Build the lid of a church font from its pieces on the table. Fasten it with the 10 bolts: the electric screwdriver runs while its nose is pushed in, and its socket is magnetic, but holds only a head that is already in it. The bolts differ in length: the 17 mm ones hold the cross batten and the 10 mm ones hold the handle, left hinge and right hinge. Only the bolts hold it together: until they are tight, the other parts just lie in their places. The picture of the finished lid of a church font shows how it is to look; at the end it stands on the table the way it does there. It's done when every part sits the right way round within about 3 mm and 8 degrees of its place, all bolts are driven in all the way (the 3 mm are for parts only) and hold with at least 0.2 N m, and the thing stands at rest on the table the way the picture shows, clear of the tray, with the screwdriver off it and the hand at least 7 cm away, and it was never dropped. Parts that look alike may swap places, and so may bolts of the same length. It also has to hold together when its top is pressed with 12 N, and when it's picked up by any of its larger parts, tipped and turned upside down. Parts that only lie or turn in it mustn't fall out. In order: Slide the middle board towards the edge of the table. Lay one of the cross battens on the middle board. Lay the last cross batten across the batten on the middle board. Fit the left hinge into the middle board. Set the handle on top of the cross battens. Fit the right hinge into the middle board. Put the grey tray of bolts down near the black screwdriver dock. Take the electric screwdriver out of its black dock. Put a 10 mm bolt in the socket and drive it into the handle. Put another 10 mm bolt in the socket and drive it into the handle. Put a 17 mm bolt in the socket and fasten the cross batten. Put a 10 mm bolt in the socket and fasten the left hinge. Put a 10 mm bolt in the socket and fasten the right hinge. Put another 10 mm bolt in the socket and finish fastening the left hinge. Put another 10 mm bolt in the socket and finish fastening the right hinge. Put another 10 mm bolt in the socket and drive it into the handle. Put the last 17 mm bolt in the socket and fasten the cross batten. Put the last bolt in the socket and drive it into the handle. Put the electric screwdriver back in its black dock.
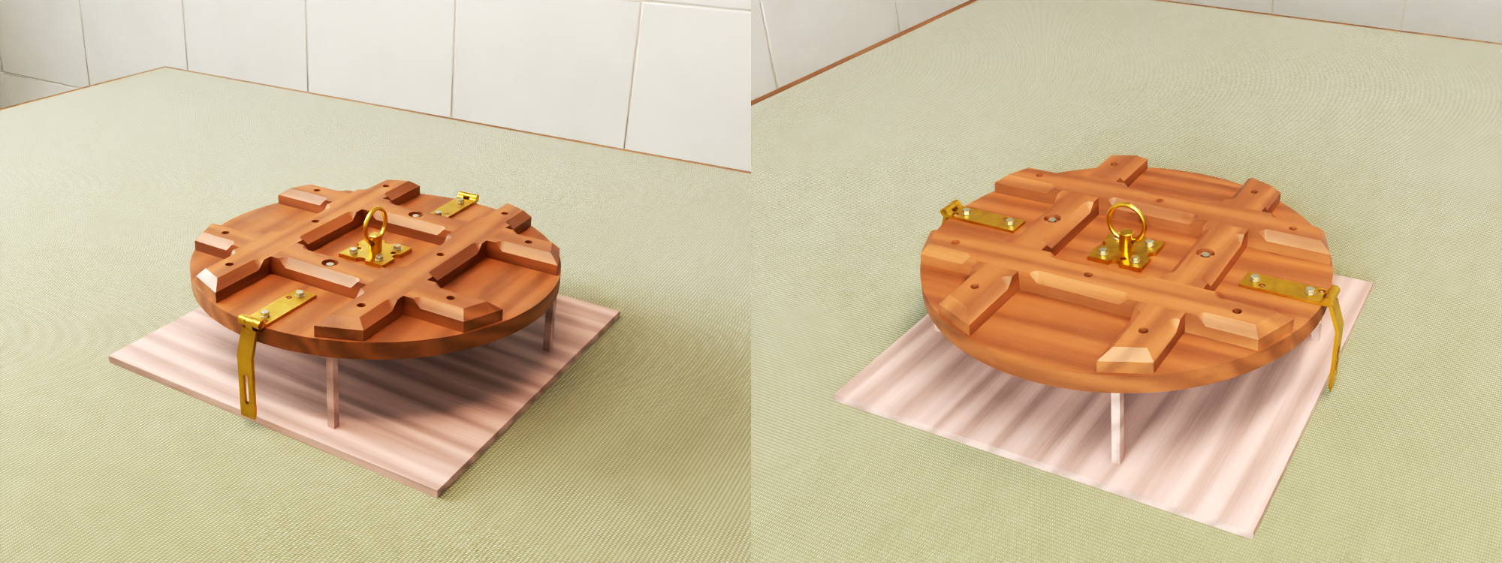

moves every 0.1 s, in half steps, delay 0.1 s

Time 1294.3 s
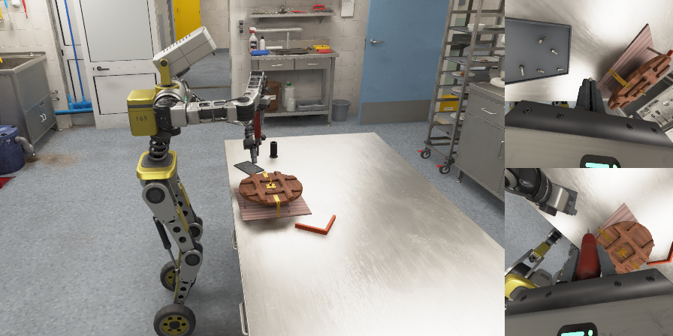C525 R503656709500600500592500461031e489617640 L499714727510578439542441431002e430665795

L507484473478552439500
L509484473477548437500
L507486473477548435500
L505486472477546433500
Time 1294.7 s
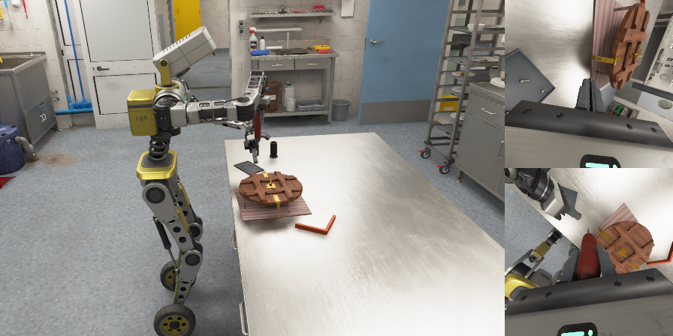C525 R503656709500600500592500461031e489617640 L501710720514559420477423440002e427671791

L505486472480540429500
L507484475480534427500
L506484477479530425500e490538464
Re500494498 L506484477479526423500
